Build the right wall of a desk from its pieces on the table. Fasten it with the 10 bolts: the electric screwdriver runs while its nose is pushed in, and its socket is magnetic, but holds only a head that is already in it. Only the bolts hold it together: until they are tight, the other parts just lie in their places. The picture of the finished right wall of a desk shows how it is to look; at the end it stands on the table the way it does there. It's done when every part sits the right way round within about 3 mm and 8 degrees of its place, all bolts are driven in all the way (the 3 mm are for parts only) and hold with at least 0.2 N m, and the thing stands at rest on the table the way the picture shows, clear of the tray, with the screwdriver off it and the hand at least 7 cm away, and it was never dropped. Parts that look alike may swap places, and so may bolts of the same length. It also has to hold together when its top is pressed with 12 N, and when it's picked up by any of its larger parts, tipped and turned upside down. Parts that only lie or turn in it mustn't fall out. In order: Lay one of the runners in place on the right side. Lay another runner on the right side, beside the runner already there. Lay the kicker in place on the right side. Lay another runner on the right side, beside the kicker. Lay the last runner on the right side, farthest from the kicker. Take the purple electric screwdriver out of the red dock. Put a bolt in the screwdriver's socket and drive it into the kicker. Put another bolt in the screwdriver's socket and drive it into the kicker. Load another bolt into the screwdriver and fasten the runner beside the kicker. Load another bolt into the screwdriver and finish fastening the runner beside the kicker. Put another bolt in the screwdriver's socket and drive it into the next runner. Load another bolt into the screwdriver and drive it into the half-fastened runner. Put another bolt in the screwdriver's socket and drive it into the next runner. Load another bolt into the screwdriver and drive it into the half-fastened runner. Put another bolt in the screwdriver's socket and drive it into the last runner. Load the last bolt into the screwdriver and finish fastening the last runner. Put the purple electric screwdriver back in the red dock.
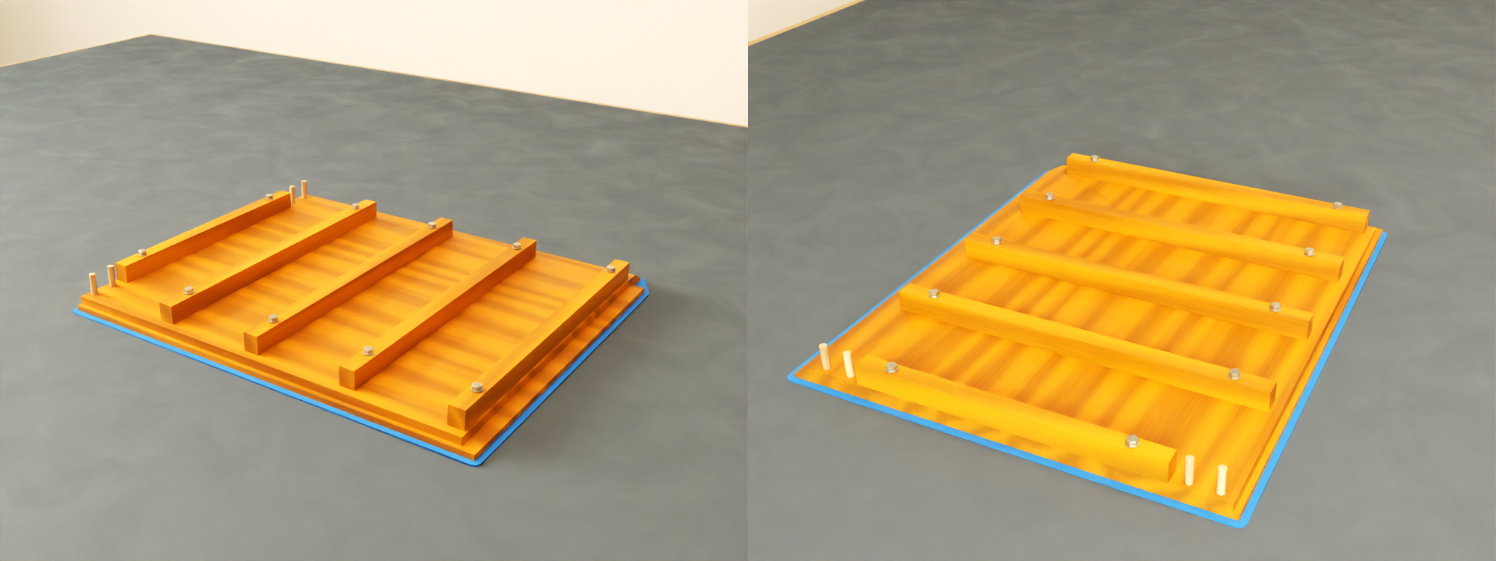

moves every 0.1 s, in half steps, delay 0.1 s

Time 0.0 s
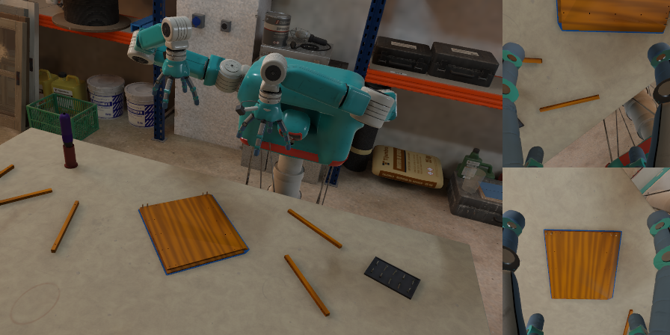C532 R459636557500600500595500470126t500427623i572500623m500572623r428500623e424616610 L529642508500600501405500530126t500573623i573500623m500427623r427500623e599607507

R500498502 L500498502
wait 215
L504498502t500495500i495500500m500505500r505500500
L512506507500498500500t500488500i488500500m500512500r512500500e514494495
L521518513500496500500t500488500i488500500m500512500r512500500e527490492
R502496502 L533530520500494500500t500491500i489500500m500511500r511500500
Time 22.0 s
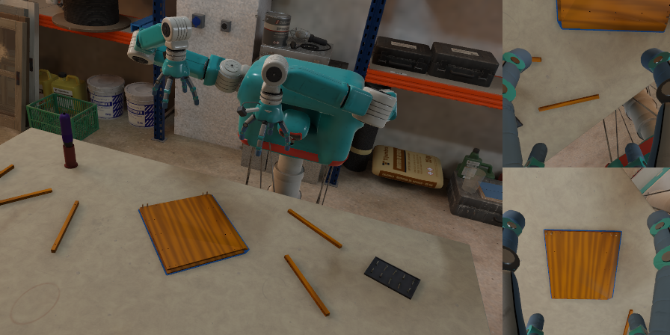C532 R459636557500600500595500470126t500427623i572500623m500572623r428500623e424616610 L531644510500600500404500528111t500562623i562500624m500438624r438500624e602606506

L543542525500492500500t500494500i489500500m500511500r511500500
L548554527500492500500t500495500i489500500m500511500r511500500
L552562531500490500500t500495500i489500500m500511500r511500500
L556568536500490500500t500494500i489500500m500511500r511500500
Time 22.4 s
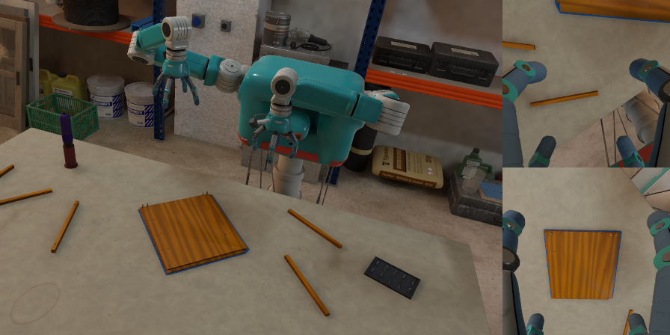C532 R459636557500600500595500470126t500427623i572500623m500572623r428500623e424616610 L541656515500600500402500522091t500555624i550500623m500451623r451500623e611611500

L558574536500490500500t500493500i489500500m500511500r511500500
L560580536500490500500t500492500i488500500m500512500r512500500
L558582538500490500500t500491500i488500500m500512500r512500500
L558584538500490500500t500491500i488500500m500512500r512500500
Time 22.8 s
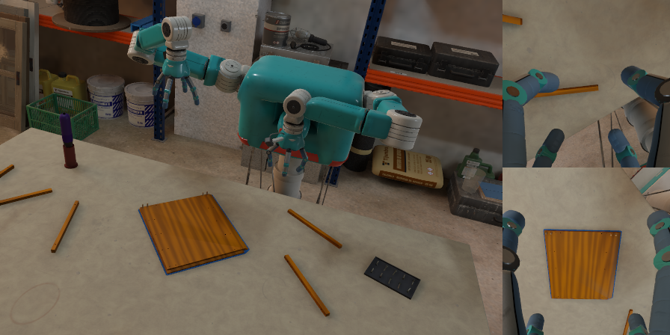C532 R459636557500600500595500470126t500427623i572500623m500572623r428500623e424616610 L554674523500600500401500515068t500545624i536500624m500464624r464500624e621619496

L556582538500490500500t500489500i494500500m500506500r506500500
L552576533502490498500t500488500i495500500m500505500r505500500
L546572529502492498500t500495499i497500499m500503499r503500499
L541572525500492500500t500493498i486500496m500514496r514500496
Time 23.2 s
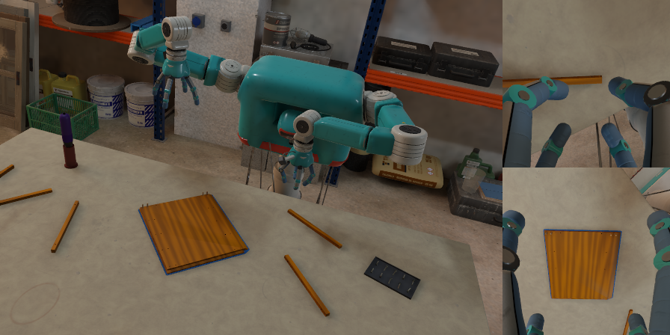C532 R459636557500600500595500470126t500427623i572500623m500572623r428500623e424616610 L565692530500600501400500508048t500533623i529500623m500471623r471500623e627629495

L537568520500494500500t500485494i476500489m500524489r524500489
L527550516500496500500t500480492i472500485m500528485r528500485e514528499
L517530511t500487495i485500492m500515492r515500492
L510512507500498500500t500509505i520500509m500480509r480500509
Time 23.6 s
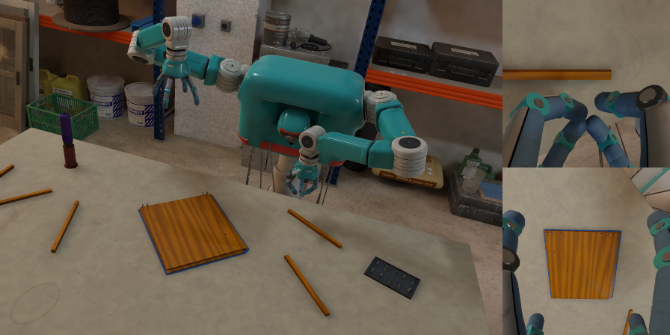C532 R459636557500600500595500470126t500427623i572500623m500572623r428500623e424616610 L571704534500600500400500504008t500515616i506500613m500493614r494500613e630636494

L504502502t500513507i522500510r478500510
hold
Lm500492502
hold
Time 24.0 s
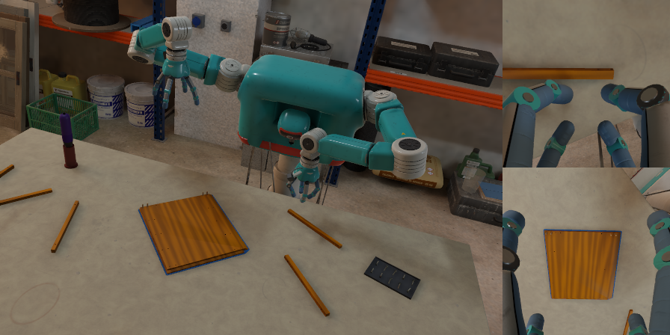C532 R459636557500600500595500470126t500427623i572500623m500572623r428500623e424616610 L571704534500600501400500503041t500527623i527500623m500473623r473500623e630636494

hold
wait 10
L500502502
L500512502
L500528500498500500500
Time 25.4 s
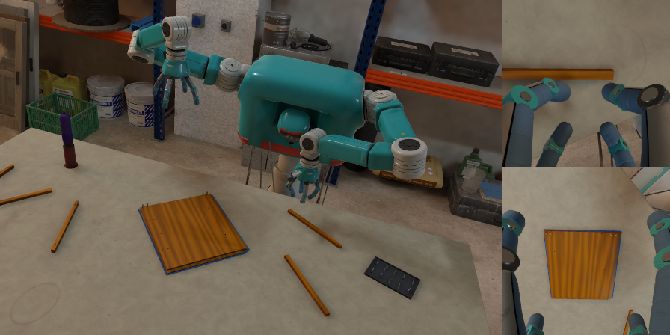C532 R459636557500600500595500470126t500427623i572500623m500572623r428500623e424616610 L571706534500600501400500503042t500528623i528500623m500472623r472500623e630637494

L498542498
L498548500
L500550502500502500500
L500544502
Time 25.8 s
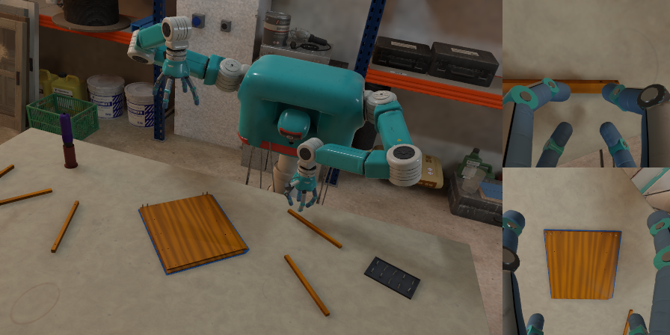C532 R459636557500600500595500470126t500427623i572500623m500572623r428500623e424616610 L571716534501600500400501504042t500528623i528500623m500472623r472500623e629645495

L498538502
L500530502
L502522502
L502514502
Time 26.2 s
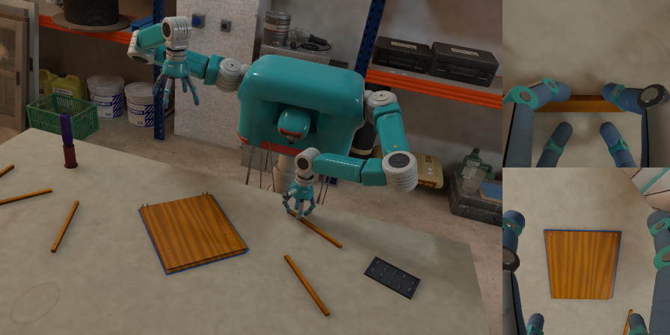C532 R459636557500600500595500470126t500427623i572500623m500572623r428500623e424616610 L571724534500600500400500504042t500528623i528500623m500472623r472500623e629650496

L500506500
L500502500
hold
hold
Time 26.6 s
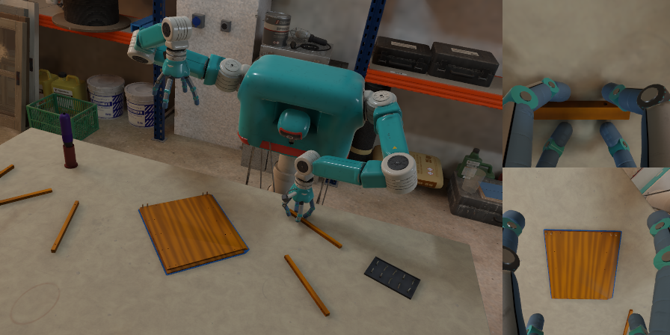C532 R459636557500600500595500470126t500427623i572500623m500572623r428500623e424616610 L571725534500600500400500504042t500528623i528500623m500472623r472500623e629651496

Lt500497500i497500500m500503500r503500500
Lt500495500i495500500m500506500r505500500
Lt500495500i495500500r505500500
Lt500495500i494500500m500506500r506500500
Lt500495500i494500500m500506500r506500500
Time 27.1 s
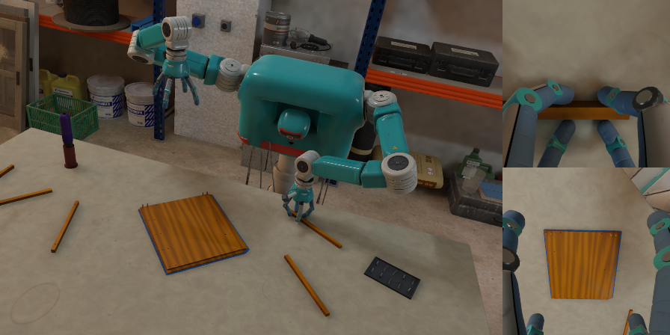C532 R459636557500600500595500470126t500427623i572500623m500572623r428500623e424616610 L571725534500600500400500504031t500522623i523500623m500478624r477500623e629651496

Lt500495500i494500500m500506500r506500500
Lt500495500i494500500m500506500r506500500
Lt500495500i494500500m500506500r506500500
Lt500499500i496500500m500502500r506500500
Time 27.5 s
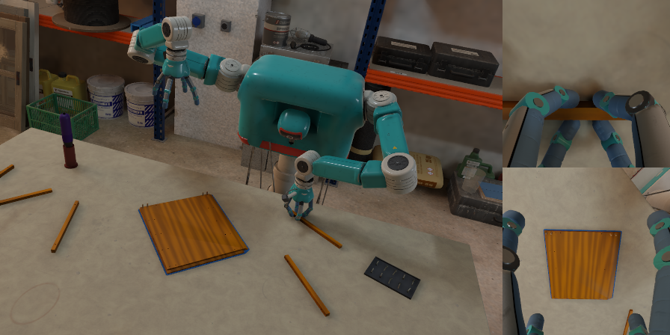C532 R459636557500600500595500470126t500427623i572500623m500572623r428500623e424616610 L571725534500600500400500504020t500517624i517500624m500483624r483500624e629651496

Lt500496498i494500497m500507497r506500497
Lt500492495i488500493m500513493r512500493
Lt500488493i482500489m500518489r517500489
Lt500489494i483500491m500517490r516500491
Lm500516491
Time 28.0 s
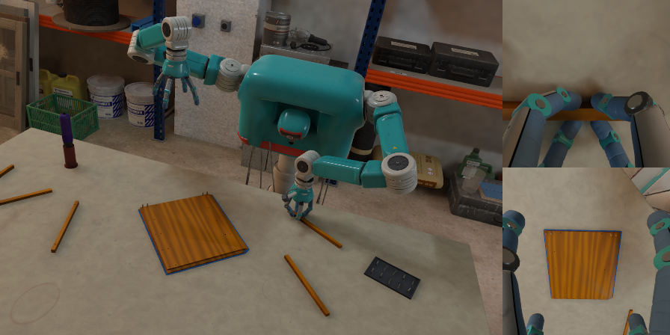C532 R459636557500600500595500470126t500427623i572500623m500572623r428500623e424616610 L571725534500600500400500504016t500515622i515500623m500485623r486500623e629651496

Lt500490495i484500492
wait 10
Li484500491
hold
hold
hold
hold
hold
hold
hold
hold
Lm501516492
Lm501516492
Lm501516492
R502498500t500504500i496500500m500496500r504500500 L500494502
R508502495496498498500t500512500i488500500m500488500r512500500 L500488502m501516491
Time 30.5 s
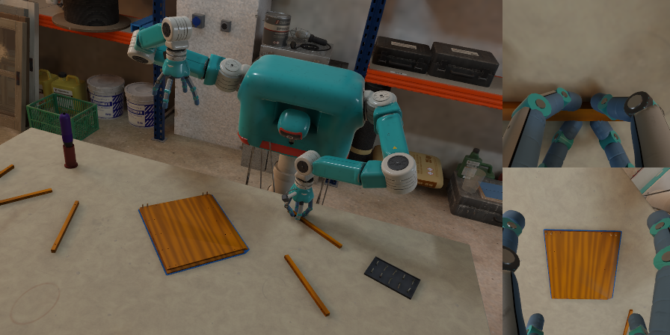C532 R459636557500600500595500470126t500428623i572500623m500572623r428500623e424616610 L571725534500600500400500504016t500515622i515500623m500485623r486500623e629651496

R519510487492494494500t500512500e502492508 L502480500m501516491
R538524472485488487500t500510499i490500499m500490499r510500499e503488510 L500466498m501516491
R555536461479482485500t500506499i490500499m500490499r510500499 L496454496500496502500m501516491
R561546454475480482500t500505500i489500500m500489500r511500500 L487450483500484506500m501516491
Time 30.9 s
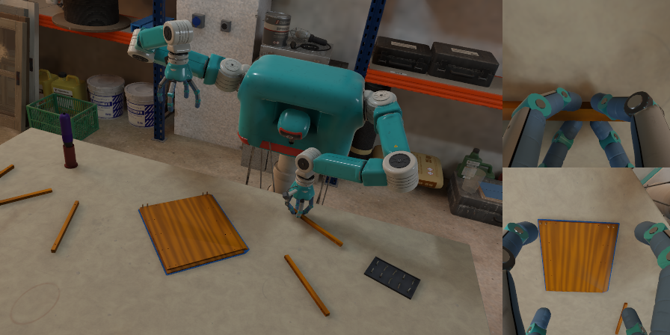C532 R465641552507599492597492477103t500442623i558500623m500558623r442500623e424615611 L571720533500600500400500504016t500515622i515500623m500485623r486500623e629647496

R565550452473478480500t500505500i488500500m500488500r512500500 L476452466501472510500m501516491
R565548450471478482500t500506500i488500500m500488500r512500500 L463456452505458516500m501516491e524478495
R565546448469480482500t500507500i488500500m500488500r512500500 L454458441507448520500m501516491
R565546448469480482500t500508500i488500500m500488500r512500500 L448460437509444521500m501516491
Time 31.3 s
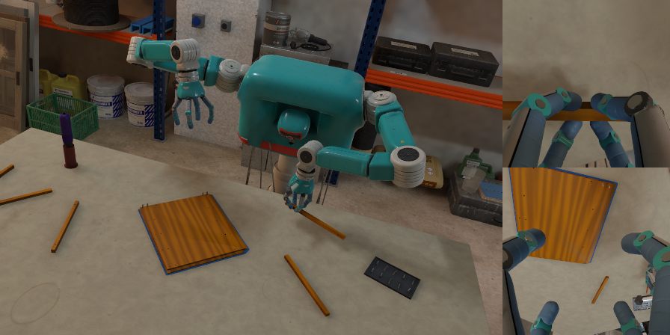C532 R480652540522594475597476496082t500448623i544500623m500544623r456500623e423624606 L564711525490600501403491479016t500515622i515500623m500485623r486500623e634643495

R565544450469480484500t500509500i488500500m500488500r512500500 L448464437511444521500m501516491r515501492
R565546452469480486500t500509500i488500500m500488500r512500500 L450464437513444521500i484501491m501516491r515501492
R565548450467482486500t500512500i495500500m500495500r505500500 L452462435515444521500i484501491m501516491r515501492
R565550448465484488500t500512500i495500500m500495500r505500500 L450462435519446521500i484501491m501516491r515501492
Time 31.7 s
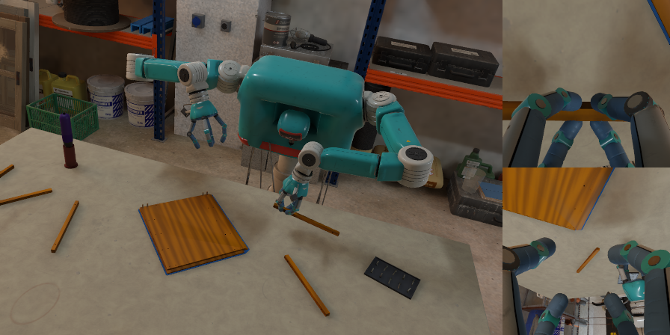C532 R495662529538583459592466517058t500459623i531500623m500531623r469500623e423636598 L553703511474597502423481440016t500515622i515500623m500485623r486500623e637643495

R563548450467484488500t500512500i497500500m500497500 L450464435521448521500i484501491m501516491r515501492
R565550452465484488500t500505499i489500497m500489497r511500497 L448462433523446521500i484501491m501516491r515501492
R563550452465486490500t500513495i477500490m500477490r523500490 L448460433523448521500i484501491m501516491r515501492
R561546454464488492500t500520490i469500483m500469483r531500483 L448462435527450520500i484501491m501516491r515501492
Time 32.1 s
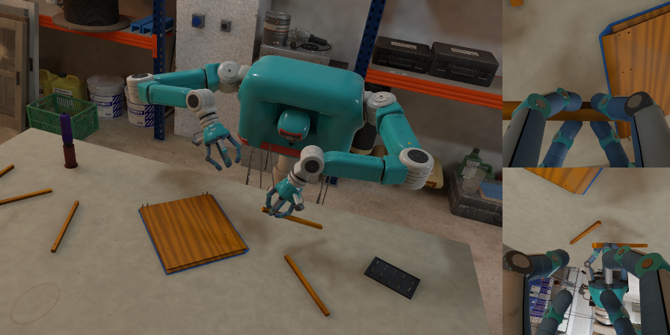C532 R509674517551566445586465537038t500472622i523500622m500523622r477500622e428654590 L541696496458591504457484411016t500515622i515500623m500486623r486500623e635646495

R557540459468490492500t500514494i481500491m500481491r519500491 L450464437529450520500i484501491m501516491r515501492
R542528471476492495500t500491505i518500508m500518508r482500508 L452464441529454520500i484501491m501516491r515501492
R525516482484496497500e518532493 L457464447527460518500m501516492r515501492
R512506493 L468472462521470513500m501516492r515501492
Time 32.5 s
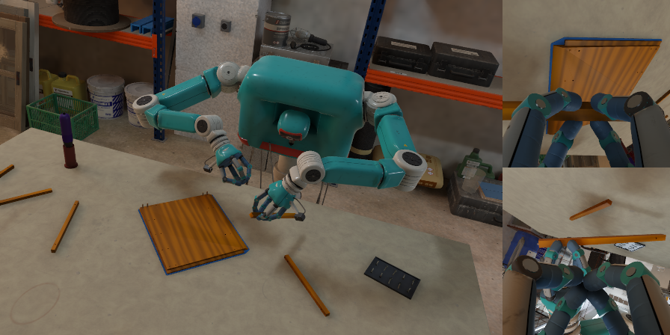C532 R520681509558552437581469550020t500480620i514500619m500514619r486500619e434667587 L530688482444582505492501400016t500515622i515500623m500486623r486500623e630648496

R504500500498500500500 L477482477513480509500i484501491m501516491r515501492
Rt500499500 L491492489506490504500i484501491m501516491r515501492
R500496502 Li484501491m501516491r515501492
Li484501491m501516491r515501492
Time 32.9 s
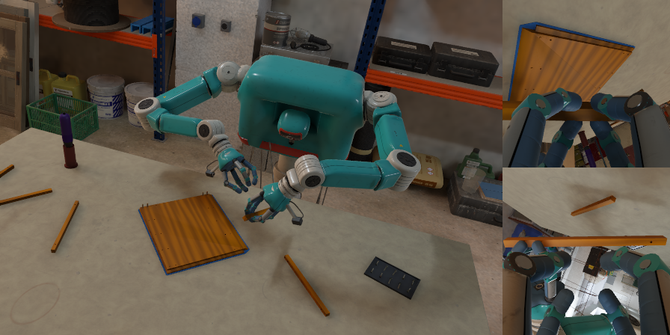C532 R521682508559550437581470551039t500473623i526500623m500526623r474500623e434668587 L526686477439579505504510401016t500515622i515500623m500486623r486500623e628648496

L500496502i484501491m501516491r515501492
Li484501491m501516491r515501492
Lt500491496i484501491m501516492r515501492
Li484501491m501516492r515501492
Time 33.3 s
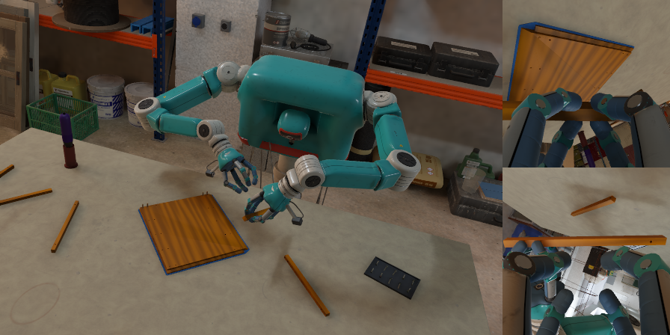C532 R521682508559550437581470551040t500473623i526500623m500526623r474500623e434668587 L526686477439579505504509401016t500515622i515500623m500486623r486500623e627648496

Li484501491m501516491r515501492
Li484501491m501516491r515501492
Li484501491m501516491r515501492
Li484501491m501516491r515501492
Lt500490495i484501491m501516491r515501492
Li484501491m501516492r515501492
Li484501491m501516492r515501492
Li484501491m501516491r515501492
Li484501491m501516491r515501492
Li484501491m501516491r515501492
Li484501491m501516491r515501492
Li484501491m502516491r515501492
Li484501491m502516491r515501492
Li484501491m502516491r515501492
Li484501491m502516491r515501492
Li484501491m502516491r515501492
Li484501491m502516491r515501492
Li484501491m502516491r515501492
Li484501491m502516491r515501492
R504500498 Li484501491m502516491r515501492
R510504493498500500500 Li484501491m502516491r515501492
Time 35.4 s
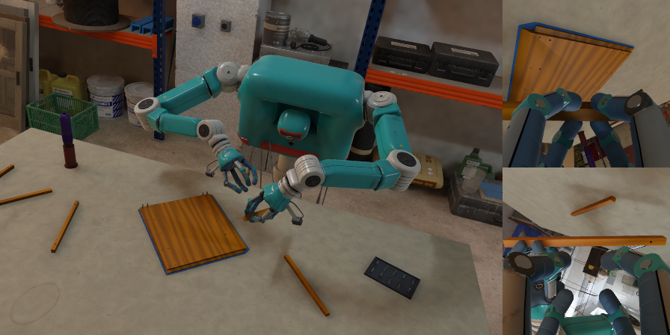C532 R521682508559550437581470551040t500473623i526500623m500526623r474500623e434668586 L526686477439579505504509401016t500515622i515500623m500486623r486500623e627648496

R519514481 Li484501491m502516491r515501492
R528522470498502500500 Li484501491m502516491r515501492
R532526464 Li484501491m502516491r515501492
R532526464498502500500 Li484501491m502516491r515501492
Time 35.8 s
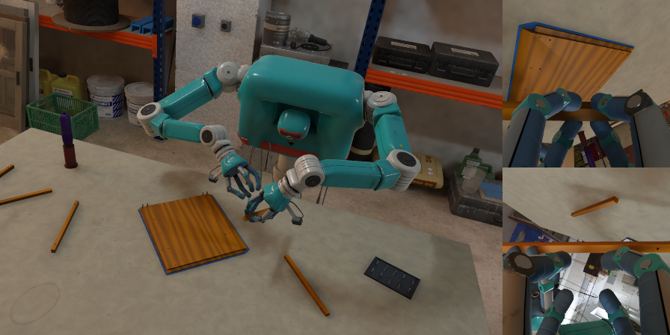C532 R526687503558549436581471551040t500473623i526500623m500526623r474500623e440674581 L526686477439579505504509401016t500515622i515500623m500486623r486500623e627648496

R530522468e530518470 Li484501491m502516491r515501492
R528518474 Li484501491m502516491r515501492
R521512481 Li484501491m502516491r515501492
R517510487 Li484501491m502516491r515501492
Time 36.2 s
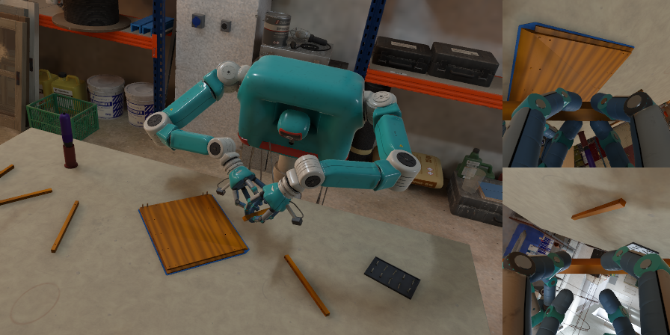C532 R532692496558549435581471551040t500473623i526500623m500526623r474500623e446678576 L526686477439579505504509401016t500515622i515500623m500486623r486500623e627648496

R511504491 Li484501491m502516491r515501492
R508502495 Li484501491m502516491r515501492
Li484501491m502516491r515501492
Li484501491m502516491r515501492
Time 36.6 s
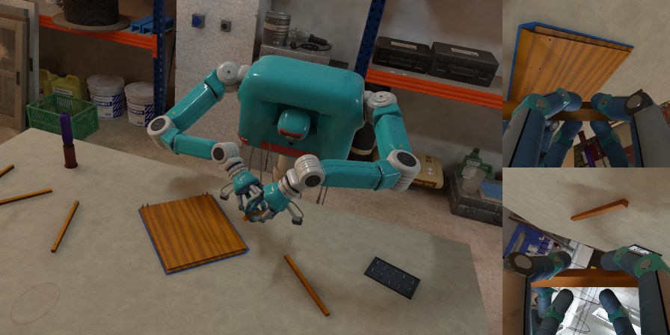C532 R534694494558549435581471551040t500473623i526500623m500526623r474500623e448679574 L526685477439579505504509401016t500515622i515500623m500486623r486500623e627648496

Li484501491m502516491r515501492
Rt500505500i496500500m500496500r504500500 Li484501491m502516491r515501492
Li484501491m502516492r515502492
Ri496500500m500496500r504500500 Li484502491m502516492r515502492
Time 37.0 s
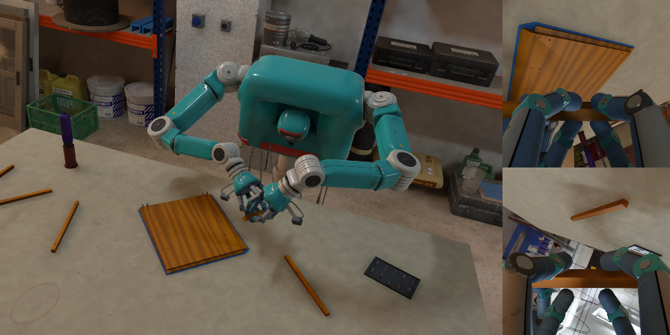C532 R534694494558549435581471551034t500477623i524500623m500524623r476500623e448679574 L526686477439579505504509401016t500515622i515500623m500486623r486500623e627648496

Rt500505500i496500500m500496500r504500500 Li484502491m502516491r515502492
Ri496500500m500496500r504500500 Li484502491m502516491r515502492
Rt500504500i496500500m500496500r504500500 Li484502491m502516491r515502492
Rt500505500i495500500m500495500r505500500 Li484502491m502516491r515502492
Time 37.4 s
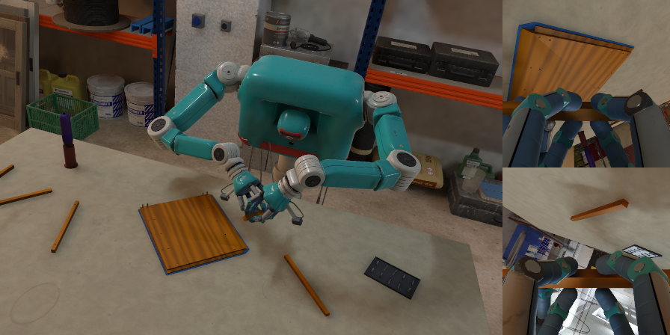C532 R534694494558549435581471551025t500482623i520500623m500520623r480500623e448679574 L526686477439579505504509401016t500515622i515500623m500486623r486500623e627648496

Rm500495500r505500500 Li484502491m502516491r515502492
Rt500505500i495500500m500495500r505500500 Li484502491m502515492r515502492
Rt500500499i495500500m500495500r505500500 Li484502491m502515492r515502492
Rt500499500i495500500m500499500r500500499 Li484502491m502515492r515502492
Rt500505498i495500497m500495497r505500497 Li484502491m502515492r515502492
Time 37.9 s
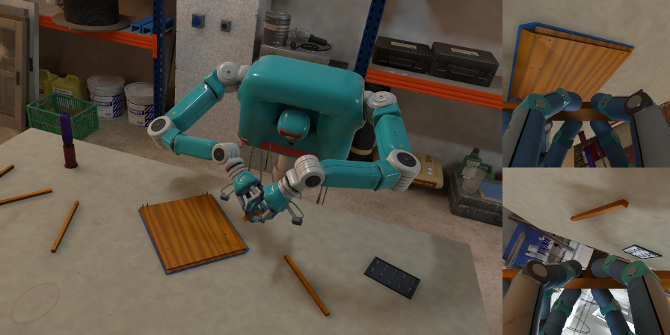C532 R534694494558549435581471551018t500484623i515500624m500515624r484500623e448679574 L526686477439579505504509401016t500515622i515500623m500486623r486500623e627648496

Rt500510496i490500494m500489494r511500494 Li484502491m502515492r515502492
R500496500t500513494i484500490m500483490r517500491 Li484502491m502515492r515502492
Li484502491m502515492r514502492
Ri485500492m500484492 Li484502491m502515492r514502492
Li484502491m502515492r514502492
Ri486500492m500485492 Li484502491m502515491r514502492
Li484502491m502515491r514502492
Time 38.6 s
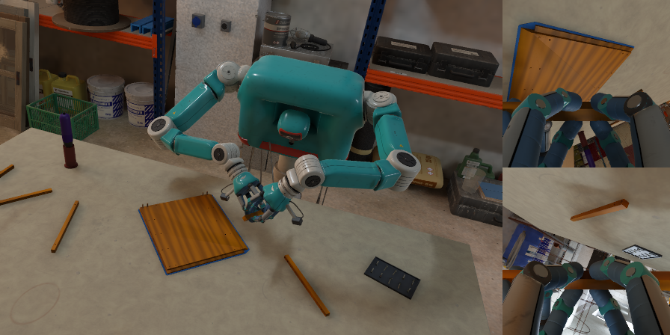C532 R534694494558549435581471551013t500487623i513500622m500514622r486500622e448679574 L526685477439579505504509401016t500515622i515500623m500485623r486500622e627648496

Li484502491m502515492r514502492
Li484502491m502515492r514502492
Li484502491m502515492r514502492
Ri486501493r515501492 Li484502491m502515492r514502493
Ri486501493r515501492 Li484502491m502515492r514502493
Ri486501493r515501492 Li484502491m502515492r514502493
Ri486501493r515501492 Li484502491m502515492r514502493
Ri486501493r515501492 Li484502491m502515492r514502493
Ri486501493r515501492 Li484502491m502515492r514502493
Ri486501493r515501492 Li484502491m502515492r514502493
Rt500511494i486501493r515501492 Li484502491m502515492r514502493
Ri486501493r515501492 Li484502492m502515493r514502493
Ri486501493r515501492 Li484502492m502515493r514502493
Ri486501493r515501492 Li484502492m502515492r515502493
Ri486501493r515501492 Li484502492m502516492r515502493
Ri486501493r515501492 Li484502492m502516492r515502493
Ri486502493r515502492 Li484502491m502516492r515502492
